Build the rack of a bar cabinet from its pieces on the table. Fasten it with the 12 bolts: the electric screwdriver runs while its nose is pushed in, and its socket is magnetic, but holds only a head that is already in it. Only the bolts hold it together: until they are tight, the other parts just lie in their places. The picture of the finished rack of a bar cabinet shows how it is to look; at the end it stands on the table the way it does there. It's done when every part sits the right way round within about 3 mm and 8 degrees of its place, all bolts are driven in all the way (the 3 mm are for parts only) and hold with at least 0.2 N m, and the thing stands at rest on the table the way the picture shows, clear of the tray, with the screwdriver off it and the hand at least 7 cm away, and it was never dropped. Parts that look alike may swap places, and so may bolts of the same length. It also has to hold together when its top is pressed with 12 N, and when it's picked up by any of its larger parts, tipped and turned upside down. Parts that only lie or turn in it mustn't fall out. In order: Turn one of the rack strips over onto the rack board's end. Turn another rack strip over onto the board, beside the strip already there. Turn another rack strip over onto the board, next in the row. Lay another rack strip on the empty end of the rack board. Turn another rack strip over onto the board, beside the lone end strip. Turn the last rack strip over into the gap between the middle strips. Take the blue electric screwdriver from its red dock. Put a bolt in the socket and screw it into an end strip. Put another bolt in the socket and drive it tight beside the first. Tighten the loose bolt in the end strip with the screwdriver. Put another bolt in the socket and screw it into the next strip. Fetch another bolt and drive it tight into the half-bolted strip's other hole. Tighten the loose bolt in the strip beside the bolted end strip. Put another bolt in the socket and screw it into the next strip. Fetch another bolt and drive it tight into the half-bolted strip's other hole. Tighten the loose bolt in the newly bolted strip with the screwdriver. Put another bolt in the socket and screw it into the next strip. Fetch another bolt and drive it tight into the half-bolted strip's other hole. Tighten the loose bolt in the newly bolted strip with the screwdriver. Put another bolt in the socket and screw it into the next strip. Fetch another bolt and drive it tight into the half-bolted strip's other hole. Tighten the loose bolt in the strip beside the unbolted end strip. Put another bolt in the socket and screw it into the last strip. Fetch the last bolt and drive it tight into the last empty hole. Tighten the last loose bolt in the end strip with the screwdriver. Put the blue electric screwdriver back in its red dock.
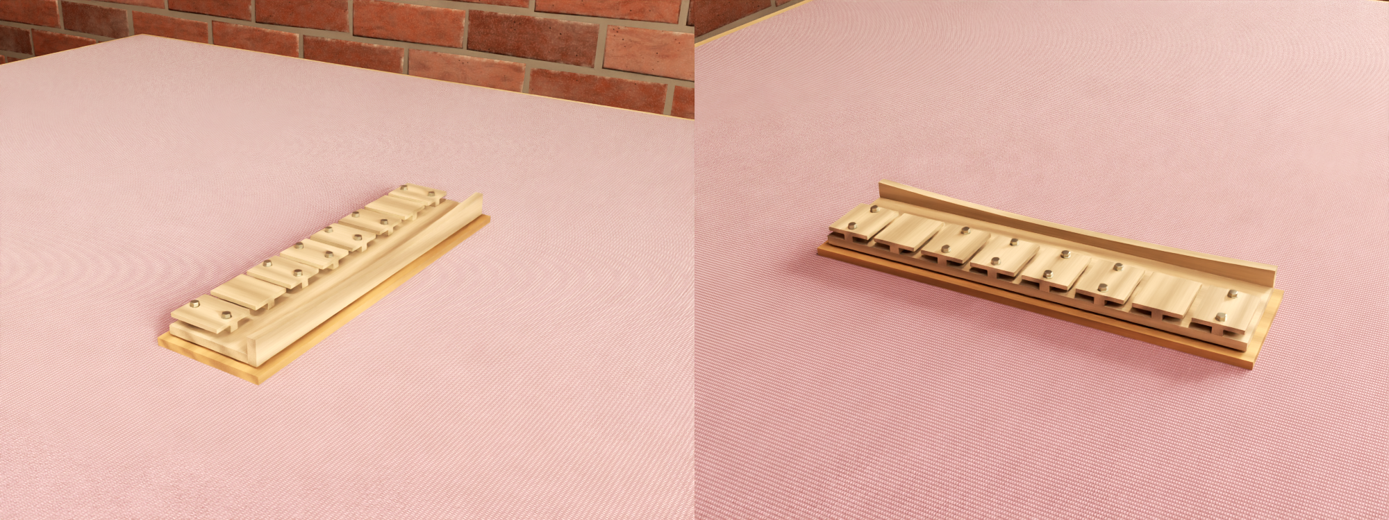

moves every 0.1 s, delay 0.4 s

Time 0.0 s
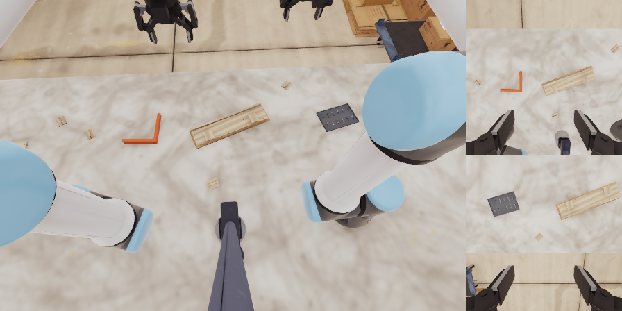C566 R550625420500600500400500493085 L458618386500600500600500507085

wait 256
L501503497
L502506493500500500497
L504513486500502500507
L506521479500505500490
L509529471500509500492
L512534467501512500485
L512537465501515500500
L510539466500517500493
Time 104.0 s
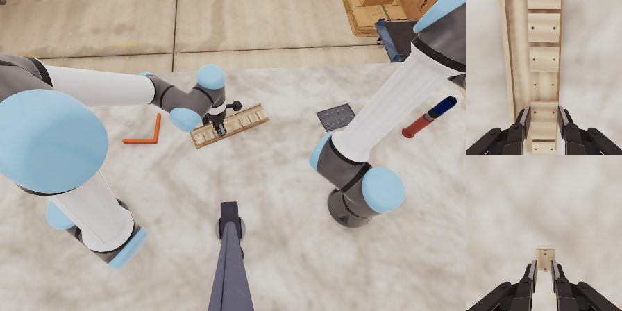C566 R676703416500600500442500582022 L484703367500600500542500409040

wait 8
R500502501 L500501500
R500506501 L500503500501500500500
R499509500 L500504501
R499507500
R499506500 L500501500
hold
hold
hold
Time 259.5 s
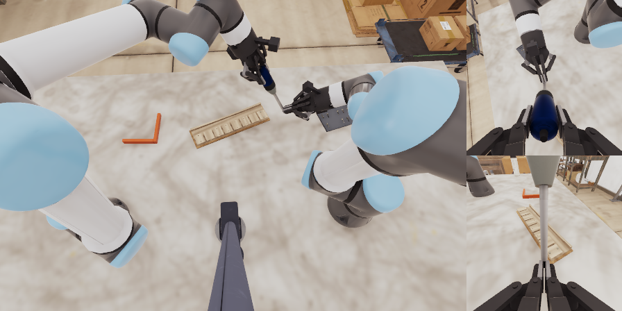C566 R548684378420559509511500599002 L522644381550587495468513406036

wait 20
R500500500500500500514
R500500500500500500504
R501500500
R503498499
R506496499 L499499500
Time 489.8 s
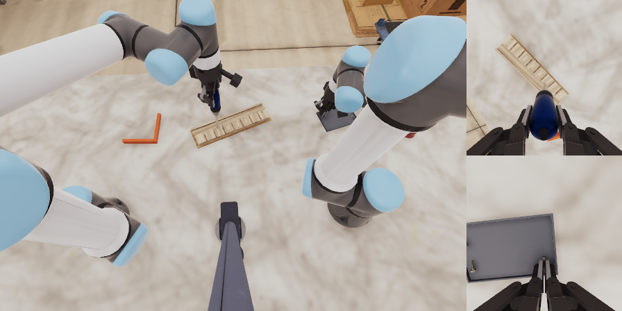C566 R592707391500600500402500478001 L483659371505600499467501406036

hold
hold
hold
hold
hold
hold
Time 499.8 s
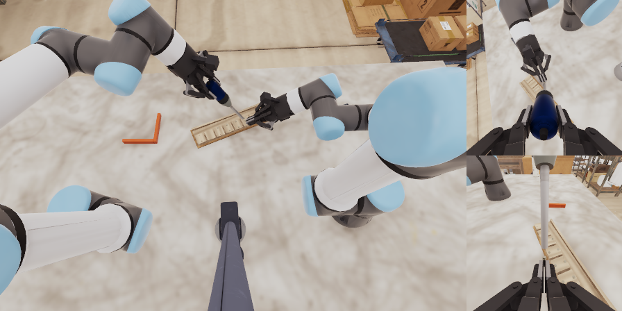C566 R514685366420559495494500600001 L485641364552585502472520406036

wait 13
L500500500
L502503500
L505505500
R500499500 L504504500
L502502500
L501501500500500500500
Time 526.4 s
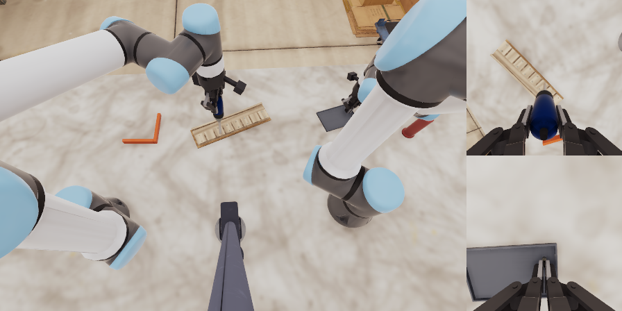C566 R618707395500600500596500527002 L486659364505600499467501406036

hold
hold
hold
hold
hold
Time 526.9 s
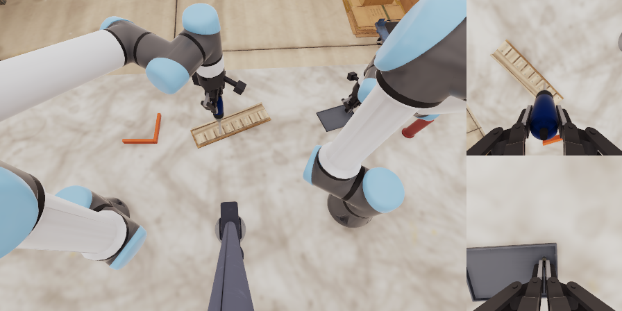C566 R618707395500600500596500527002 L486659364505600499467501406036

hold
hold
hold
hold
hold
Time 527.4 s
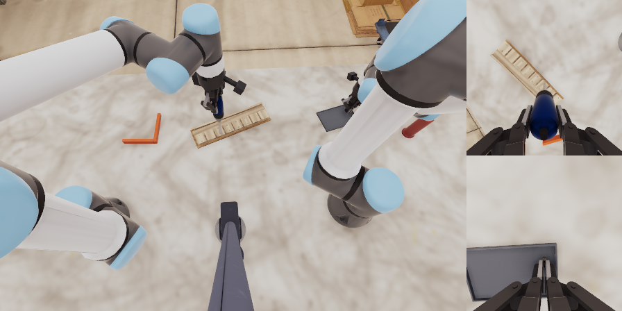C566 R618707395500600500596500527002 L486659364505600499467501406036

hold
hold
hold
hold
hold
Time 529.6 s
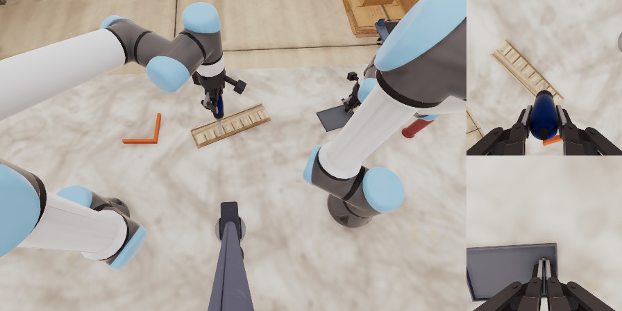C566 R618707395500600500596500527002 L486659364505600499467501406036

hold
hold
hold
hold
hold
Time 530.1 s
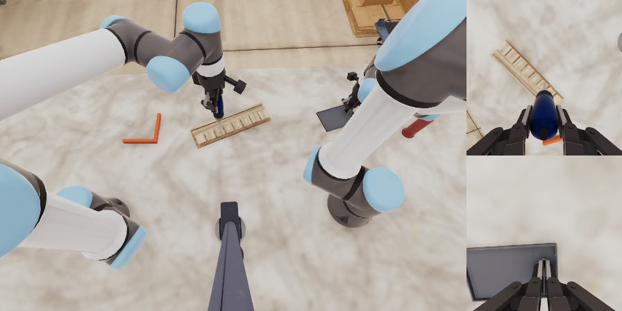C566 R618707395500600500596500527002 L486659365505600499467500406036

hold
hold
hold
hold
hold
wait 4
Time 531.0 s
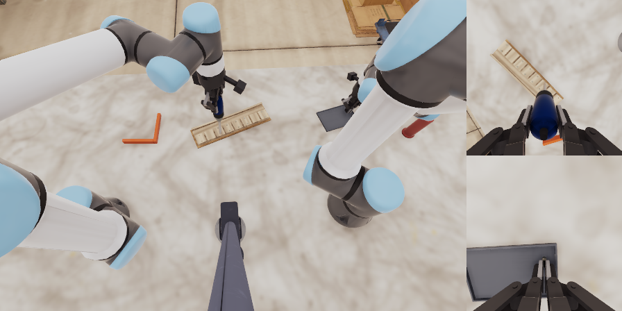C566 R618707395500600500596500527002 L486659365505600499467500406036

hold
R500499500 L500502500
R500496500 L500503500
R499489500 L499504500
R497483499501498501500 L499504500
R489479497502496503500
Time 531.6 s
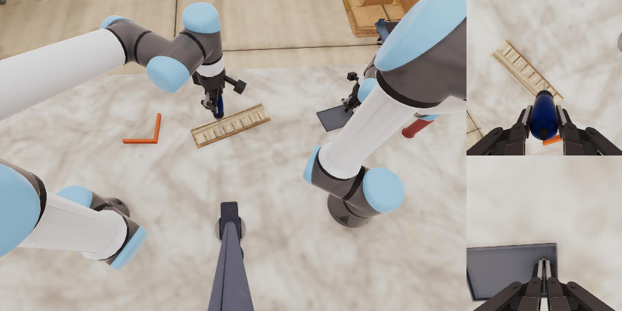C566 R618707395500600500596500527002 L486659365505600499467500406036

R480479495503494505500 L500503500
R472482493504491506500
R467487491504489507500
R464490491505488508500 L500503500
R464492491506488509500
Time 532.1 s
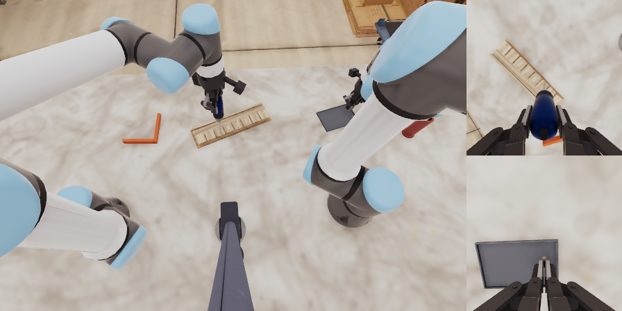C566 R616701394498600502596501530002 L486659365505600499467501406036

R463493490506487510500
R463494490506486510500 L500503500
R464494490506486510500
R463494490507486510500
R463494491507485511500
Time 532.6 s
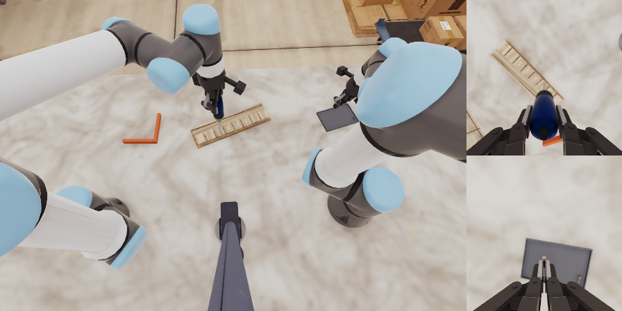C566 R598693389484598510587509549002 L486660365505600499467500406036

R463493491507484511500
R464493490507485511500 L500503500
R464493489507485511500
R463493489507485511500 L500503500
R463493490507485511500
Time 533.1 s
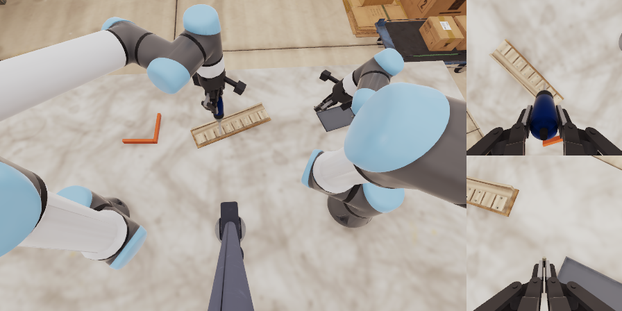C566 R578690384464592514568516572002 L486660365505600499467500406036

R462494490507485511500
R463495491506485511500
R463495491506486510500
R462493490506487510500 L500503500
R462493489506487510500
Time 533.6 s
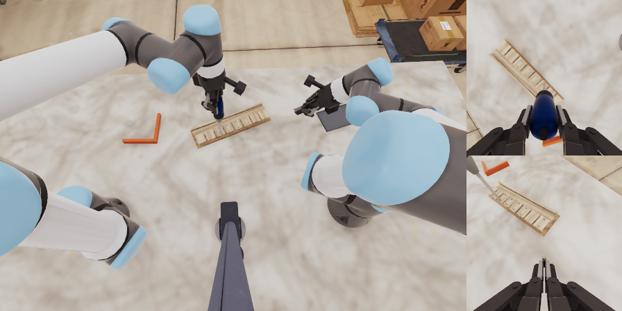C566 R558686378443581513541515590002 L486660365505600499467500406036

R464495490506487509500 L500503500
R465496491506488509500 L500503500
R466495491505490508500
R471495491504492506500
R477497493502494505500
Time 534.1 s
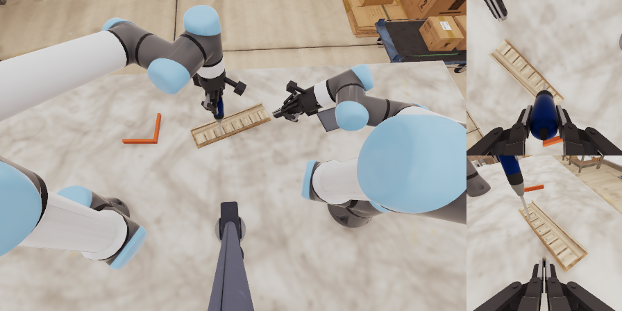C566 R537682372427569504514509599002 L486660365505600499467500406036

R483498495501496504500 L500503500
R490500497501498503500
R495500499 L500503500
hold
L500503500
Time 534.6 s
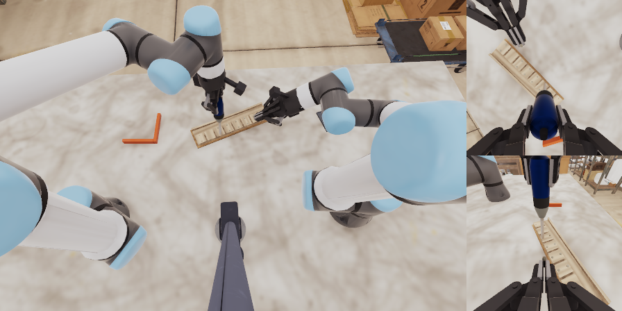C566 R520680367420560496495501600002 L486660365505600499467500406036

hold
L500503500
hold
L500503500
hold
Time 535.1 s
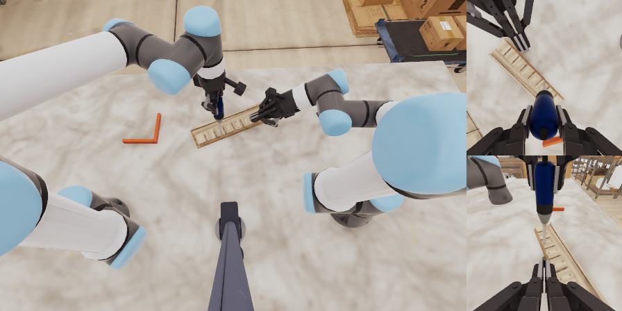C566 R517680366419558495494500600002 L486661364505600499467500406036

hold
L499503500
hold
hold
L500503500
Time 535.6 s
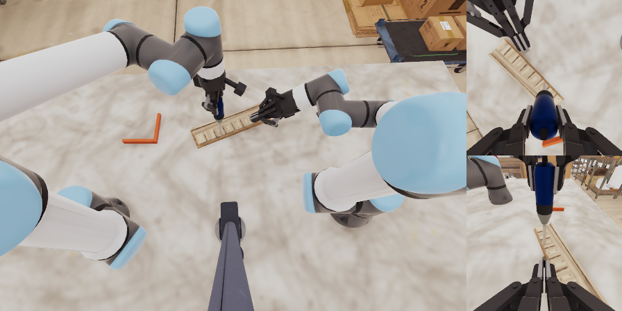C566 R517680366419558495494500600002 L486661364505600499468500405036

hold
hold
hold
hold
hold
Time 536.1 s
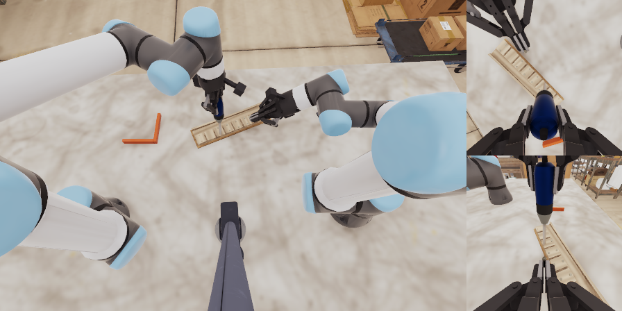C566 R517680366419558495494500600002 L486661364505600499467501406036

hold
hold
hold
hold
hold
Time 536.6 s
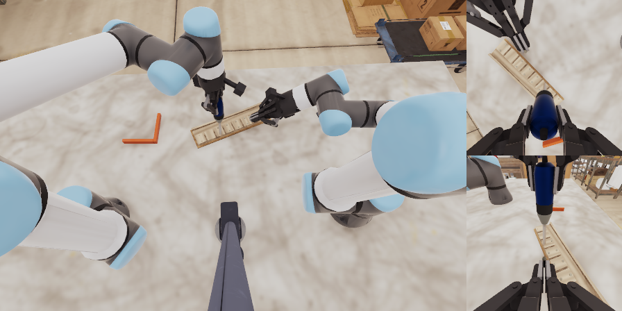C566 R517680366419558495494500600002 L486661364505600499467501406036

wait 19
L498502499501500499500
L495499498501500498500
L491498496503500495500
L486500494504500492500
L483501493504500491500
L484502493504500491500
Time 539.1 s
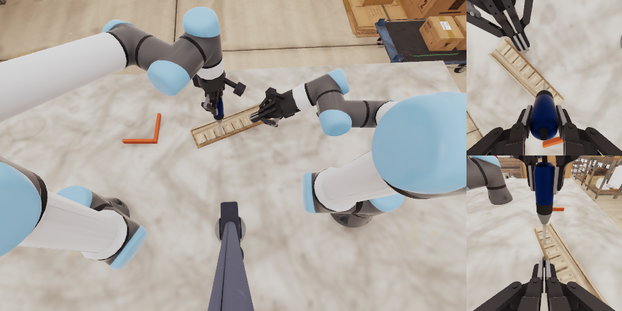C566 R517680366419558495494500600002 L486661364505600499467501406036

L484503492505500491500
L484504492505500491500
L484505492504500491500
L485505493504500491500
L486505494504500492500
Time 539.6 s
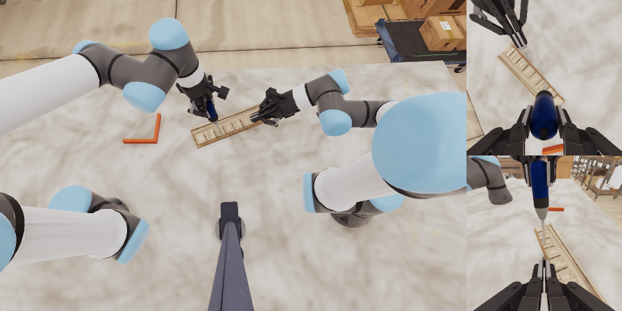C566 R517680366418558495494500600002 L479661361522597506468513406036

L488505495503500493500
L491502496502500495500
L495497498
L501488502498500504500
L509480508496500510500
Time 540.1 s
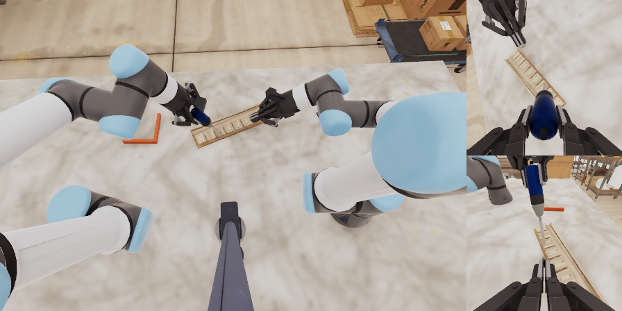C566 R517680366418558495494500600002 L470663357540590515472528408036

L519478516493500516500
L530482523491500521500
L533489526491500521500
L530496525492500518500
L519502517495500511500
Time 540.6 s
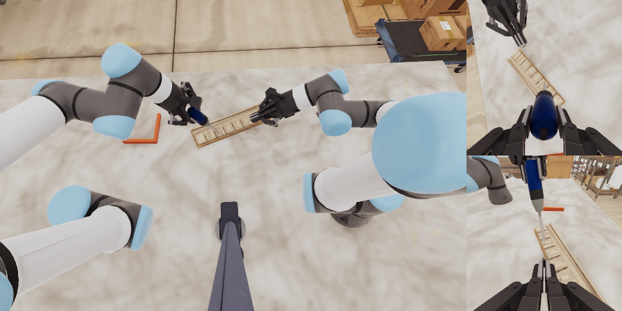C566 R517680366419558495494500600002 L469660357538591514472526408036

L507506508
L500505503
hold
hold
L500499500
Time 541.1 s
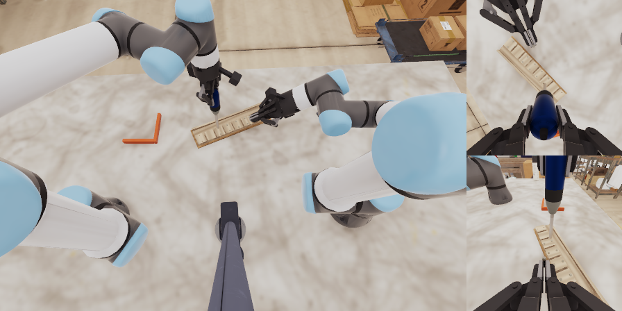C566 R517680366419558495494500600002 L484656369504600499467501406036

hold
hold
hold
hold
hold
hold
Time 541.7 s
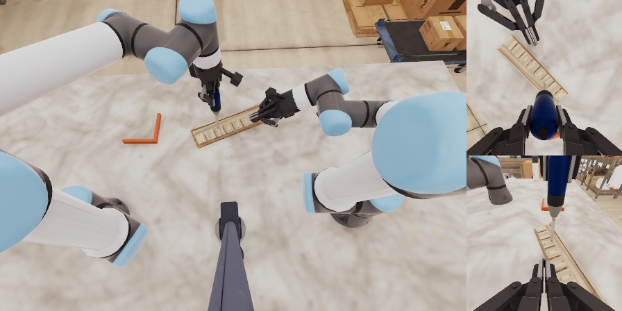C566 R517680366419558495494500600002 L484657370505600500467501406036

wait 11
L500500500
L500503500
L500504500
L500502500
L500501500
L499503501
L499505500
L500507500
L500506500
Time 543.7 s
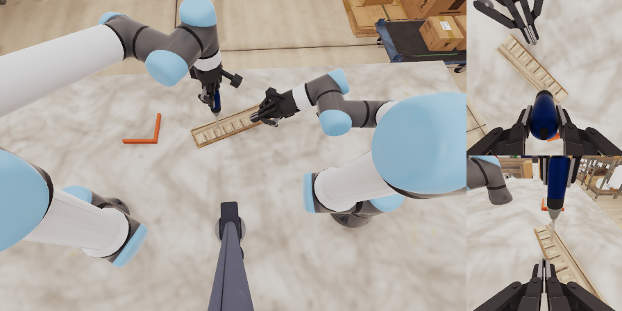C566 R517680366419558495494500600002 L484659370505600500467501406036

hold
L500503500
hold
hold
L499503500
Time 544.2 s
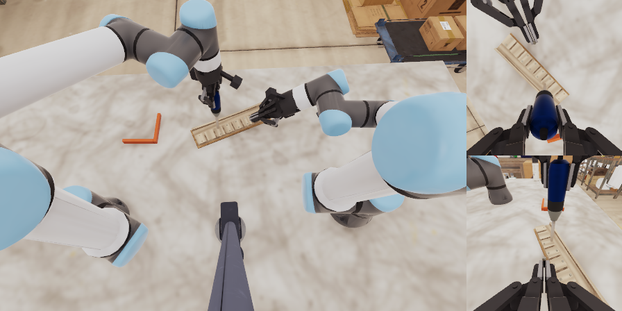C566 R517680366419558495494500600002 L484660370505600500467501406036

hold
hold
hold
L499504500
hold
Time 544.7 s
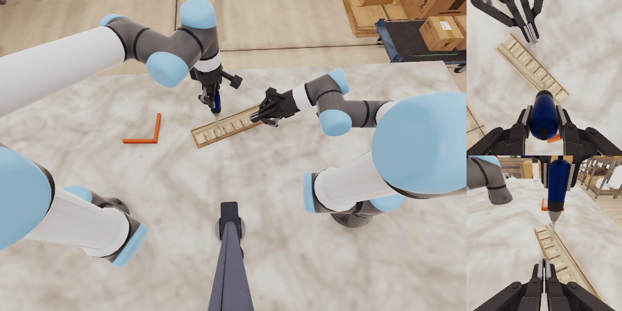C566 R517680366419558495494500600002 L484660370505600499467501406036

hold
hold
L499504500
hold
L500503500
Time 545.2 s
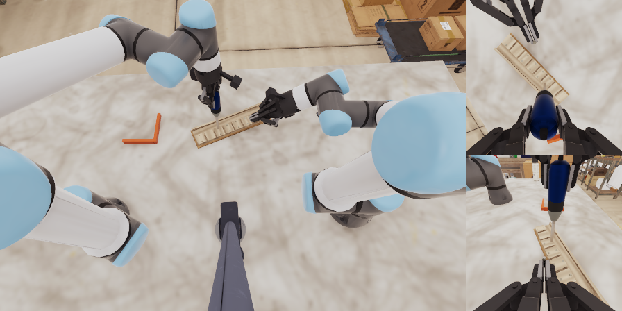C566 R517680366419558495494500600002 L483661371505600499467501406036

hold
hold
hold
hold
L500503500
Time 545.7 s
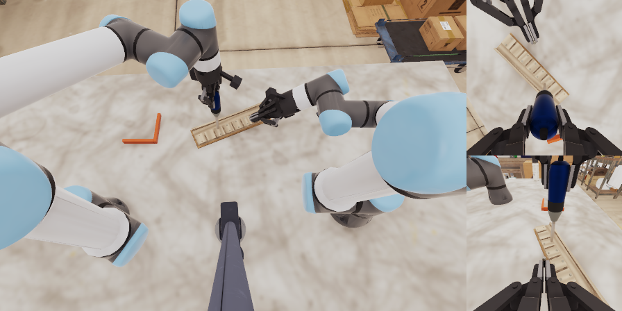C566 R517680366419558495494500600002 L484661371505600499467501406036

hold
L500504500
hold
hold
hold
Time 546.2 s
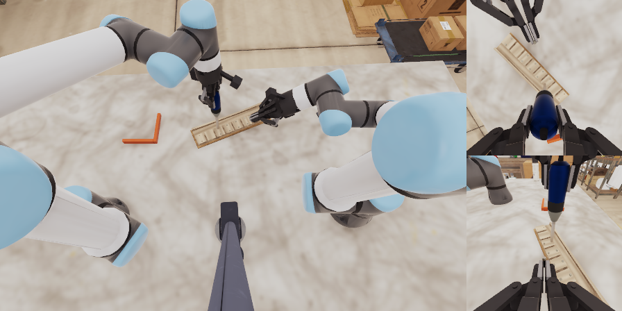C566 R517680366419558495494500600002 L484661371505600499467501406036

hold
hold
hold
hold
hold
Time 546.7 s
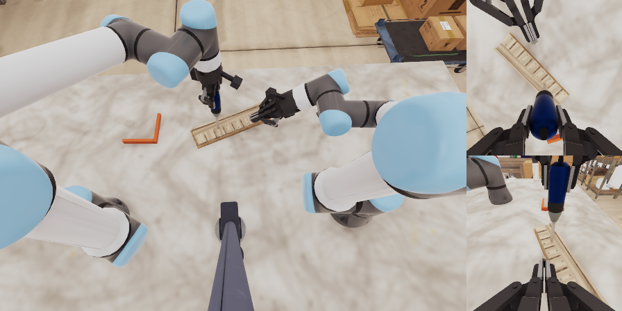C566 R517680366419558495494500600002 L484661371505600499467501406036

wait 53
L497501499501500499500
L493499497502500496500
L489500495503500494500
L486501493504500492500
L483502492505500491500
L483503491505500491500
L483504492504500490500
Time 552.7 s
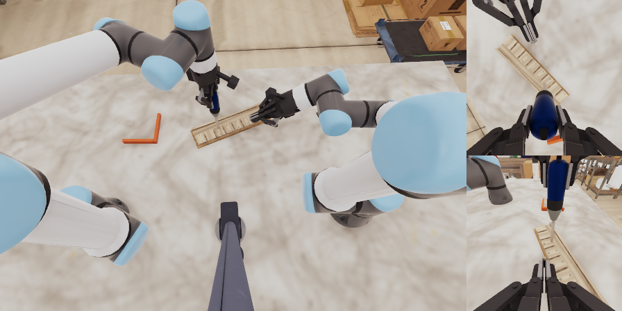C566 R517680366419558495494500600002 L482660370508600501467503406036

L483504493504500491500
L484505493504500491500
L484506493504500491500
L486505494504500492500
L489504496503500494500
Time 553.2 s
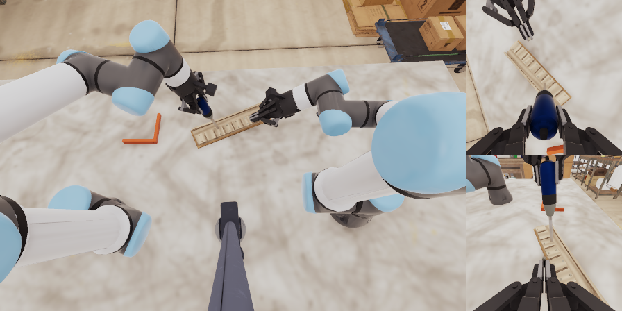C566 R517680366418558495494500600002 L473662365529595511470520407036

L492500497502500497500
L495494498
L499484499499500500500
L502476499498500499500
L512470500497501498500
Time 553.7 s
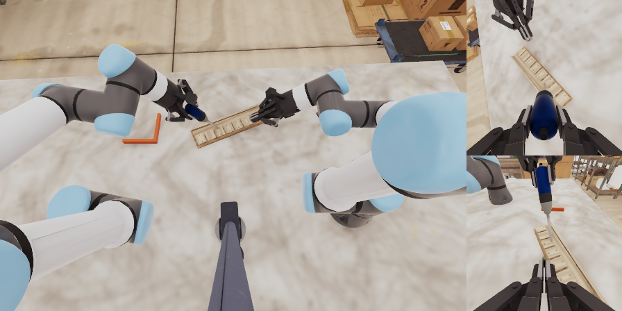C566 R517680366418558495494500600002 L465664362544588517474531409036

L522468502496501497500
L527469504495501496500
L527470504494502496500
L527469504494502496500
L526469503495501496500
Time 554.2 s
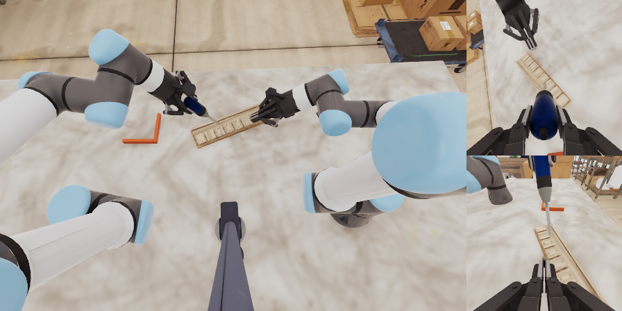C566 R517680366419558495494500600002 L468653362546588514474529408036

L524475503497501496500
L522483502498501497500
L514494501
L508501500
L503503500500500499500
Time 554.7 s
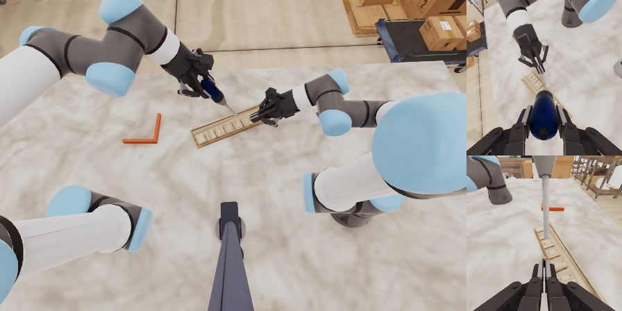C566 R517680366419558495494500600002 L481638364551586505473521406036

hold
hold
L500499500
hold
hold
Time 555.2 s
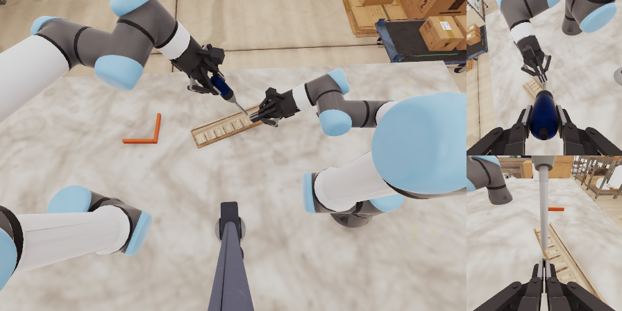C566 R517680366419558495494500600002 L489635364553585503473520406036

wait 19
L501500500
L503504500
L505507500
L504506499
R500499500 L502503500500500500500
L501502500
L501502500
R500500500 L501503500
